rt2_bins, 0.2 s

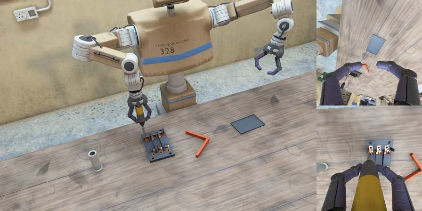R 339 -296 160, 2 0 -100, 8 100 0, 26, tips 0 -22 146, 0 20 146. L 378 331 268, 0 -34 -94, 87 47 -17, 31, tips 0 24 130, 0 -24 131. Base. Camera 1372 -416 1025, -78 16 -61, 29 95 -12

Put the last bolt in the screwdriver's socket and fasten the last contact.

0 129 129 125 128 126 128 233 128 128 128 128 128 128 128 128 128 128 128 128 191 128 128 128 128 128 128 128 128 128
